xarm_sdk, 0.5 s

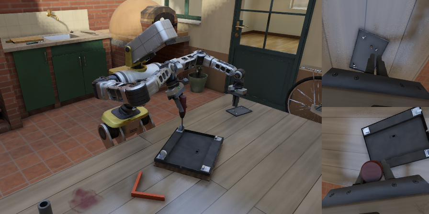R 314 71 190, 39 19 -90, 33 -94 -6, 35. L 312 589 45, 0 0 -100, -100 5 0, 7. Base. Camera 1088 -810 748, -66 62 -43, 68 73 1
right.set_servo_cartesian([314.0, 71.0, 189.6, -176.4, -25.5, 17.8])
right.set_gripper_position(269)
left.set_servo_cartesian([311.9, 589.1, 45.5, -179.9, 0.0, -93.0])
left.set_gripper_position(55)
base.move(0.0, 0.0, 0.0)

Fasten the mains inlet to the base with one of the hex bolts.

right.set_servo_cartesian([313.8, 70.9, 186.4, -176.3, -25.5, 17.8])
right.set_gripper_position(192)
left.set_servo_cartesian([311.7, 589.0, 45.7, -179.9, 0.0, -93.0])
left.set_gripper_position(66)
base.move(-0.1, 0.0, 0.0)
